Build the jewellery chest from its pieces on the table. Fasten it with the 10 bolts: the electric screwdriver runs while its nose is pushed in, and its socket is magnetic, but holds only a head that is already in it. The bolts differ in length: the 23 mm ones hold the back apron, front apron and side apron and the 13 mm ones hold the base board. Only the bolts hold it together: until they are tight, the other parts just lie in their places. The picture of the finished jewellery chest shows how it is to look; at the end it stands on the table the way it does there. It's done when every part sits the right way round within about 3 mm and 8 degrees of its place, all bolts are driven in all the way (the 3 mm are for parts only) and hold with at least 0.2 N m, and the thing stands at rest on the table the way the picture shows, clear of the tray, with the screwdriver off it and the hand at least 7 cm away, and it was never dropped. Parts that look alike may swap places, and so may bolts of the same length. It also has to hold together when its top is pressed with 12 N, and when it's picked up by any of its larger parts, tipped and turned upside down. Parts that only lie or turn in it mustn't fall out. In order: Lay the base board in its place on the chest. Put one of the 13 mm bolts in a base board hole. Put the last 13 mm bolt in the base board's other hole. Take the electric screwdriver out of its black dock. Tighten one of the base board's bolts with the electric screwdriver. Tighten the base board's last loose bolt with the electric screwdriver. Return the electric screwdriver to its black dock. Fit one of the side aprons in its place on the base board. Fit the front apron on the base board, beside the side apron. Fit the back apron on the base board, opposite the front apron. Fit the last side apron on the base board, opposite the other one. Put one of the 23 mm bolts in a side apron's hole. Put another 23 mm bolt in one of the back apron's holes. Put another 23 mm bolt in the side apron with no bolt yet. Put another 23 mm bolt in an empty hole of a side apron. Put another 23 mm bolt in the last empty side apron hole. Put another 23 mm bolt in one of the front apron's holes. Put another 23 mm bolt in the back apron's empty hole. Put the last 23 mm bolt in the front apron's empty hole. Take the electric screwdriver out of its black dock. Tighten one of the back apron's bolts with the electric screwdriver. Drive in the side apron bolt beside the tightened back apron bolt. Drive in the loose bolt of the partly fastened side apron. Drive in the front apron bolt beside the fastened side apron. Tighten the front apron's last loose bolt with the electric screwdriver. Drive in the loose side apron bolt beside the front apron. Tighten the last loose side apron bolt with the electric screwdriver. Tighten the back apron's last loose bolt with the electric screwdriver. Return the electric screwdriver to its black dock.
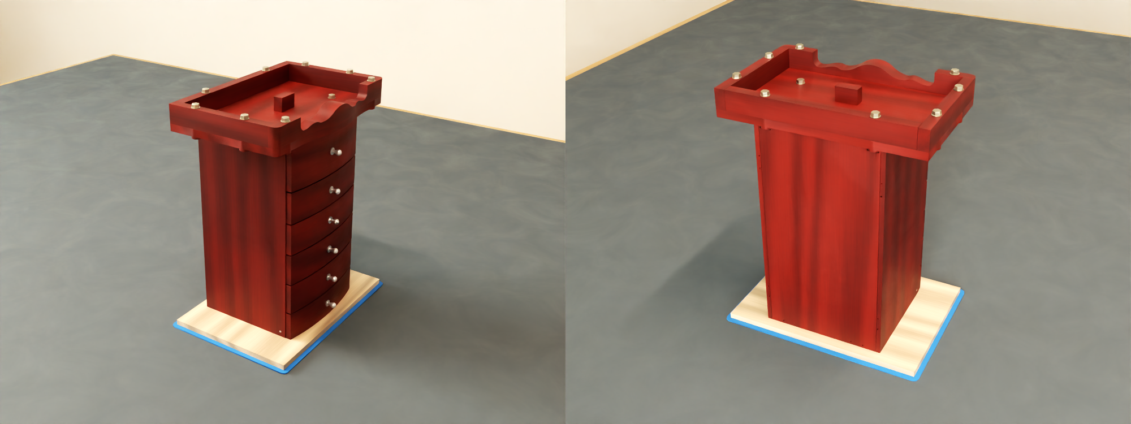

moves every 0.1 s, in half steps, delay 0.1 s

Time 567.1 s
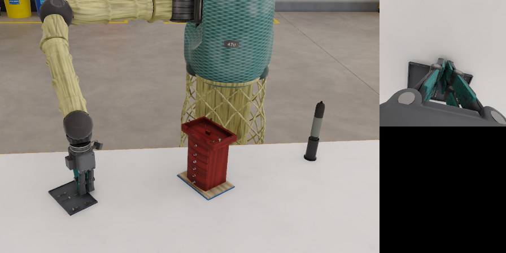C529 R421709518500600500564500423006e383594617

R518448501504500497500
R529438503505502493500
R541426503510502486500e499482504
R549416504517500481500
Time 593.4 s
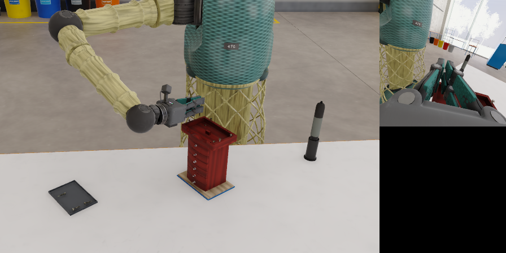C529 R511650555574510567567501426006e395602602

hold
hold
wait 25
R502502502
R502504502
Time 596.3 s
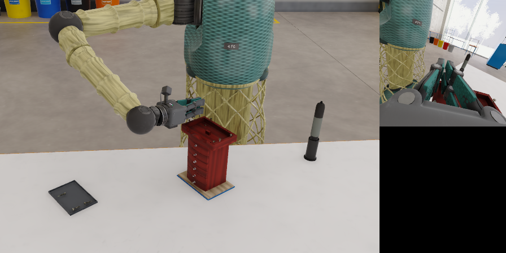C529 R511651555574510566567501426006e395602602

R502504500
R502504500
hold
hold
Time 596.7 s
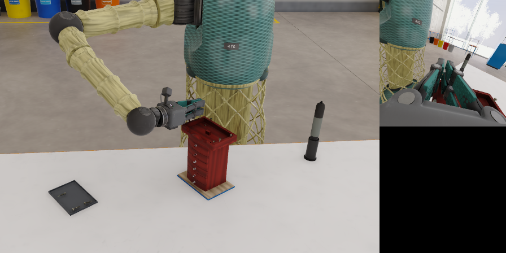C529 R511652555574510567567501426006e395602602

R500502500
hold
R502502502
R502502502
R502506500
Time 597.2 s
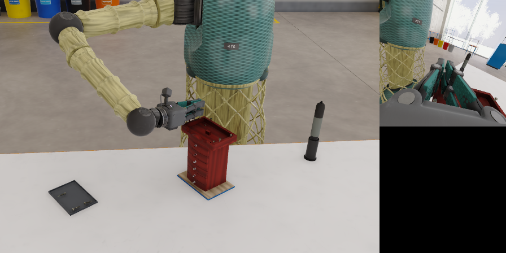C529 R511652555574510566567501426006e395603602

R500508500
R500510502
R500510502
R502510500
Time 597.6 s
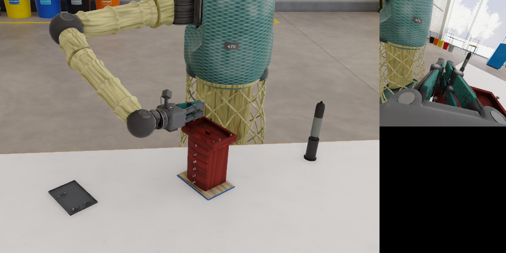C529 R511654555574510567567501426006e396603601

R502508500
hold
hold
hold
